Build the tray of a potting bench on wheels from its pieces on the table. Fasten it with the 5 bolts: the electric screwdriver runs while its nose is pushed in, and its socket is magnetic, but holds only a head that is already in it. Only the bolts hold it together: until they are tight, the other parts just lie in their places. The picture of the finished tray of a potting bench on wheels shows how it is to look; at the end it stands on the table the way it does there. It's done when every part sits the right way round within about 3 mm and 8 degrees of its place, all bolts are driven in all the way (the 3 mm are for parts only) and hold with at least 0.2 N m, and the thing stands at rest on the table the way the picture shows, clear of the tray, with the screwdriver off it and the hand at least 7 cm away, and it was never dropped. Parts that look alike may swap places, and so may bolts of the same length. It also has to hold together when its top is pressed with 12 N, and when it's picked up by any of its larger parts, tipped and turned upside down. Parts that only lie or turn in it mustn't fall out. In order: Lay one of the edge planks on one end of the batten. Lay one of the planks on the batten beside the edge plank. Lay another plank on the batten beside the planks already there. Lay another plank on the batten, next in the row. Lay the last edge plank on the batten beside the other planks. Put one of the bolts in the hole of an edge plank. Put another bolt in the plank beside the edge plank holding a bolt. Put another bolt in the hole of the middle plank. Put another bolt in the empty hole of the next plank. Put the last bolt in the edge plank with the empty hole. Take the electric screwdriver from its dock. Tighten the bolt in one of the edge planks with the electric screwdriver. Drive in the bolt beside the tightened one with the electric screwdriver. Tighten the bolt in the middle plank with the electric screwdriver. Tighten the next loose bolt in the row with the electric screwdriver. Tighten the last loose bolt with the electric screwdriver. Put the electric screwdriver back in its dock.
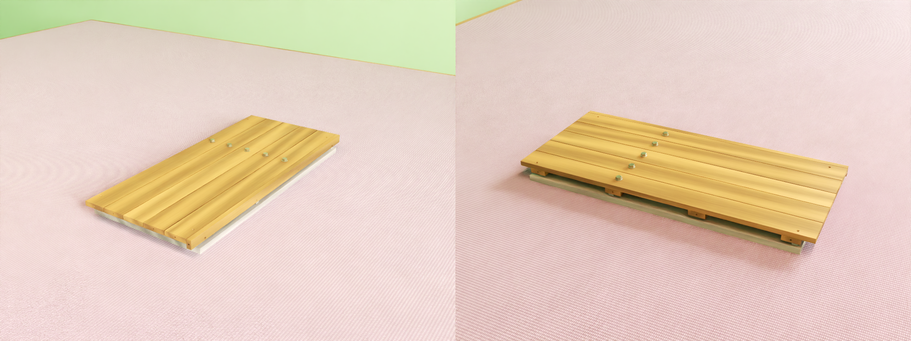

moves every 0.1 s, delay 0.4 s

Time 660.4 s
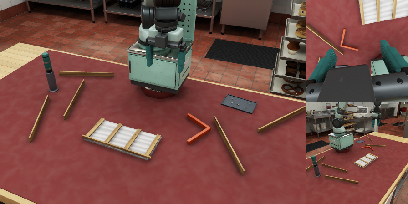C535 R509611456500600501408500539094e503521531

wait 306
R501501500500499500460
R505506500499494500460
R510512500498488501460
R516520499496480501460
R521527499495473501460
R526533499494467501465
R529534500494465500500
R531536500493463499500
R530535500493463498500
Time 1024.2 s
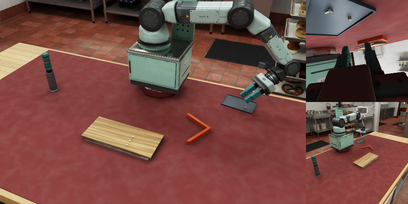C535 R604688518421557479526500403032e589600541

hold
hold
hold
hold
hold
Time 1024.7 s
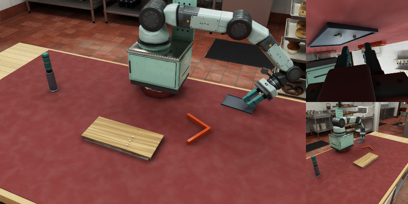C535 R605692518421557478526500404032e589608543

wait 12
R500500500500500500482
R500502500
R499504501500499500500
R499506501
R500506501
R500506500
R500505500
R500505500
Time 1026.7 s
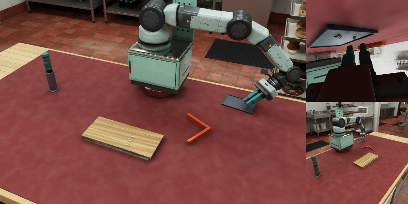C535 R605693519421557478527500404014e589609543

R500504500
R500503500
R500502500
R500502500
hold
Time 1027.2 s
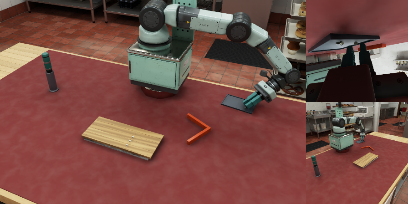C535 R605696519421557478527500404014e589612543

R500501500
R500502500
R500500500
hold
hold
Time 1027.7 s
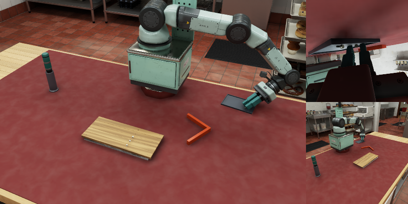C535 R605697519421557478527500404014e589613543

hold
hold
hold
hold
R500500500500500500486
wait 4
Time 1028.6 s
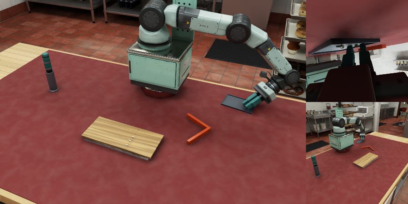C535 R605697519421557478527500404014e589613543

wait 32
R500499500
R499491500
R498481499500500499500
R490474495501502496500
R479471490502504494500
R469474484502506491500
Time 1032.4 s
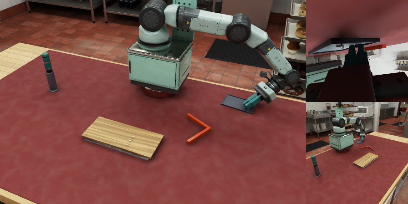C535 R605695519421557478527500404006e589611543

R461478481502507488500
R458483477503508487500
R459488474503508486500
R460492469502508486500
R461495466501508487500
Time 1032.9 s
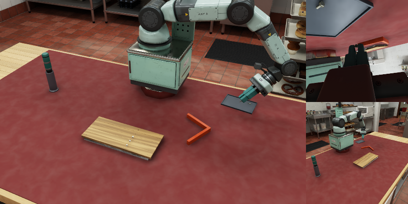C535 R591682512429569486519499402006e583582534

R462498463501508487500
R464500464501507487500
R463501465500507487500
R461501467500507486500
R458502469500507486500
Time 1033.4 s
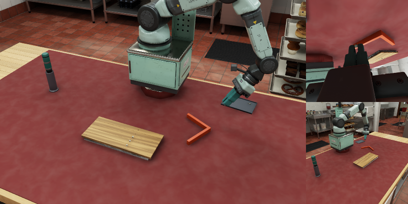C535 R572679497444583497506500400006e566562519

R456501471499507487500
R453501474499507488500
R452501478499507488500
R451501481498507488500
R451500484498506489500
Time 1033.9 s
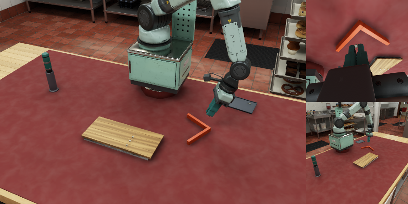C535 R549680479468595502492500400006e545553506

R449500485498506489500
R451500487498506489500
R450500489497507488500
R449499491497507488500
R448499494497507488500
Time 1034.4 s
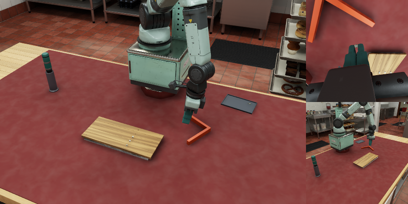C535 R526681471487599503481500402006e519548497

R449499498496507488500
R449500504496508488500
R453501508496507488500
R460507508496506489500
R468514508496505492500
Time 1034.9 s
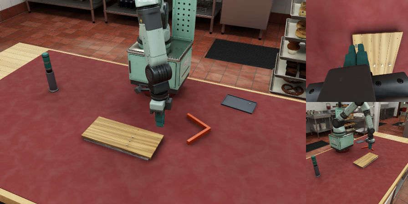C535 R500681467508600497469500405006e482547498

R480518505498503495500
R491517502499501498500
R497512501
hold
hold
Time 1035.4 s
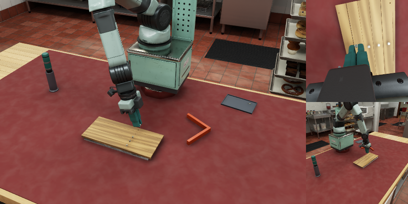C535 R482685470524597490460500408006e452555507

hold
hold
hold
hold
hold
hold
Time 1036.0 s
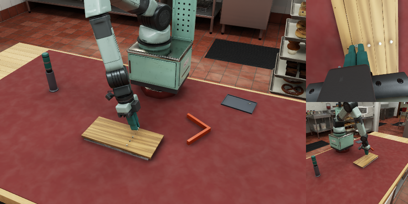C535 R481688471524596489460500408006e451557506

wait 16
R499501500
R497503500
R495505501
R495506502
R496506502
R497506501
R498505500
R499505500
R500504500
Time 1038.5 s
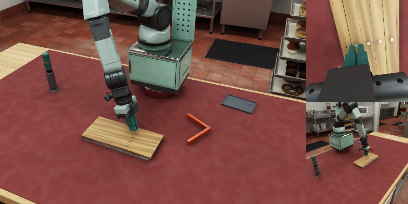C535 R479691471524596489460500408006e449559506

R500503500
R500502500
R500502500
R500502500
R500502500
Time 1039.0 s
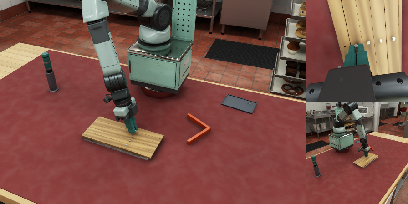C535 R478693471524596489460500408006e449561505

hold
R499501500
R499502500
R500502500
R500502500
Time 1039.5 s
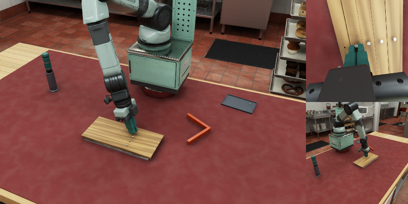C535 R479694471524596489460500408006e449562504

hold
hold
hold
hold
hold
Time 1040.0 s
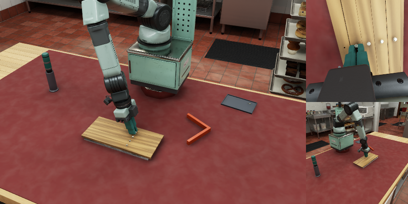C535 R478695471524596489460500408006e449562504

hold
hold
R500500500500500500514
R500500500500500500506
hold
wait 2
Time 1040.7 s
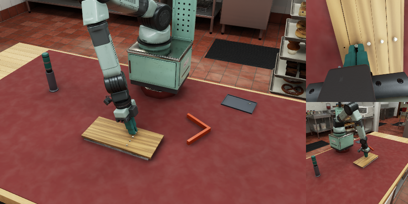C535 R478695471524596489460500408006e449562504

hold
hold
hold
hold
hold
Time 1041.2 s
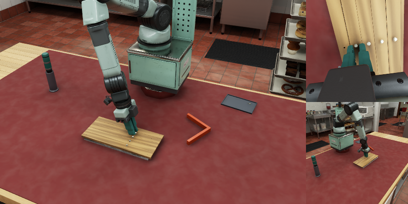C535 R478695471524596489460500408012e449562504

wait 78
R500499500
R502492499
R505481498501501501520
R516477495502502504500
R532479490503502507500
R544484489505503510500
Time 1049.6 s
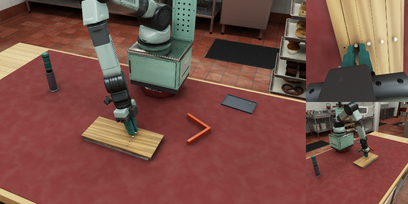C535 R479694471524596489460500408012e449561504

R550488490505503511500
R553492495505504511500
R554495500506504511500e578494491
R553497506506503510500
R555498510506503510500
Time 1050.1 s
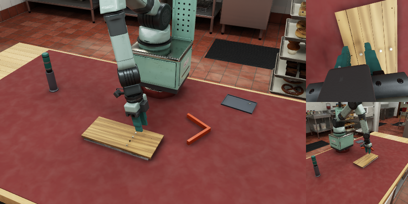C535 R492684468513599494456500410032e478549497

R553498512505503510500
R554499515505503509500
R553499517506503509500
R551500519506503509500
R552500521506503509500
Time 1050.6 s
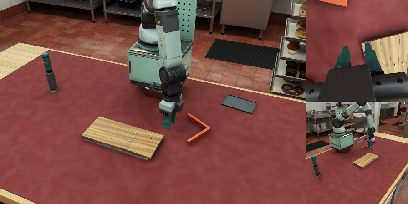C535 R520682469494600503451500413032e515548496

R551500524506504510500
R548500527507504510500
R548499531507504510500
R545499533507503509500
R541499536507503509500
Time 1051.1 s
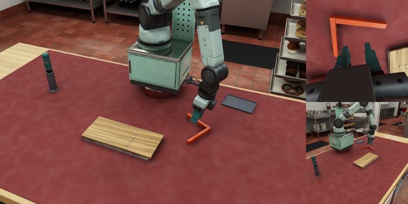C535 R547682479478597514446500416032e539553501

R540499540508504510500
R539498542508504510500
R539499542508504510500
R541500540509504510500
R542502537509504510500
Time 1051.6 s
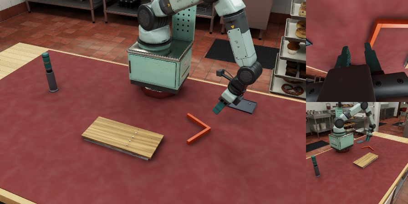C535 R570681496463589527441500420032e557562508

R544503534509504510500
R545507529508504509500
R546510523508504509500
R540516518507504507500
R531522514506503505500
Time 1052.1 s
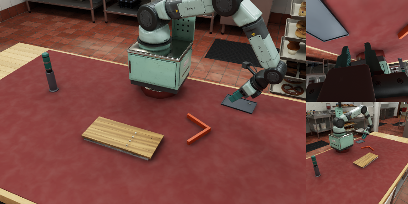C535 R594681518449574544434499424032e572579514

R519524508504502503500
R508521504502501502500
R502513500
R500506500
hold
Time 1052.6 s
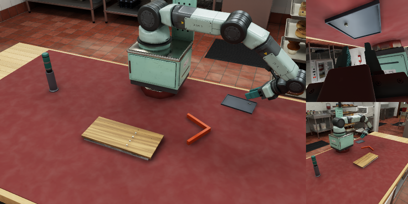C535 R612688527443562554431500428032e581611522

hold
hold
hold
hold
hold
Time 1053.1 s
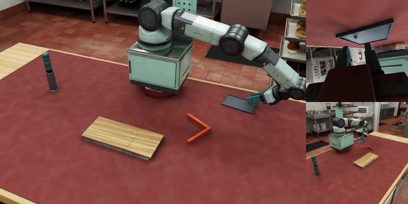C535 R613693527443561555430499428032e581617523

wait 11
R500500500500500500482
R500502500
R499504500500501499500
R498506501
R499505500
R500506500
R501505500
R500505500
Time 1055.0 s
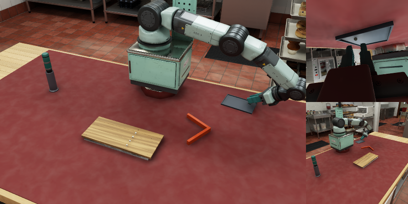C535 R612694527444561555430500429014e580616522

R500504500
R500503500
R500502500
R500502500
hold
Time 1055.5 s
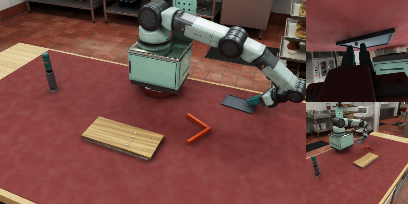C535 R612697527444561555430500429014e580620523

R500500500
hold
hold
R500500500
hold
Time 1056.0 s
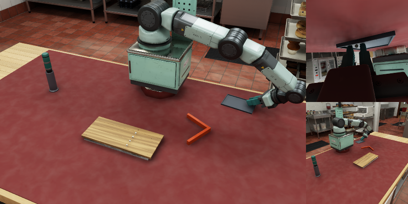C535 R612697527444561555430500429014e580621523

hold
hold
R500500500500500500486
hold
hold
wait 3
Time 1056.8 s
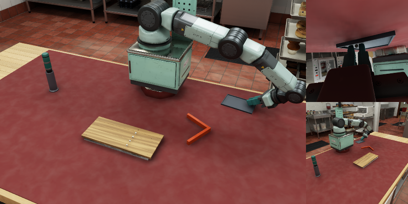C535 R612697527444561555430500429006e580620523

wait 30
R500495500
R499486500500501500500
R495478497499504499500
R486475494497510497500
R478475491495515496500
R470477488493521495500
R464480484491525494500
R461485478489529495500
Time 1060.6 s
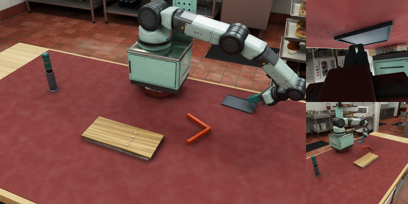C535 R611691527446563557427500432006e578605518

R460489471487532496500
R461493465486533497500
R464495463486532498500
R465498459487531500500
R464499456487532502500
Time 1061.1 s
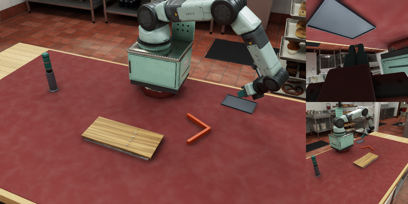C535 R594681519479576562405500468006e559570505

R463500458487531503500
R460501460487531505500
R457502465488530506500
R454501468489529507500
R451501471490528508500
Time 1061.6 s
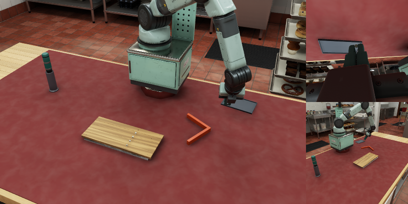C535 R575680498511589544403499526006e539555500

R449501475491528509500
R448501480493527509500
R446500483493526509500
R444500486494526510500
R444500488496525510500
